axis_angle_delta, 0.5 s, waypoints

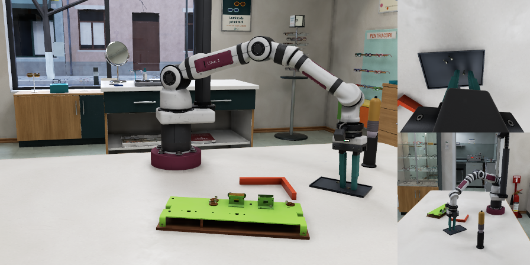R 360 422 16, 6 3 -100, 83 55 6, 21. Camera 1318 -231 385, -95 22 -20, 23 97 1

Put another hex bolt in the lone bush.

position: 0.4 -0.5 3.2; rotation: 0.40 0.91 -0.07 5.6; gripper: 2.9
